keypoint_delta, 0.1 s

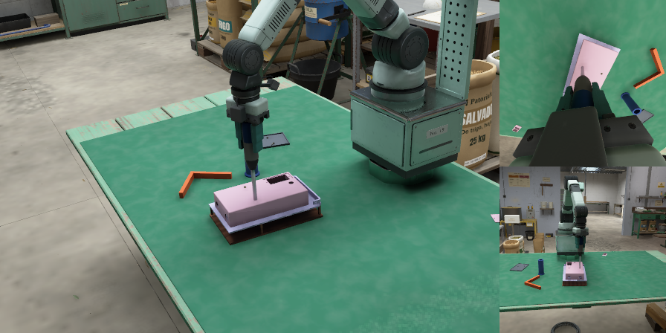R -46 611 1283, 0 100 0, -79 0 62, 35. Camera 854, -4 46 89, 100 8 0

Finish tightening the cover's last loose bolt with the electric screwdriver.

R501505501490500504506500492
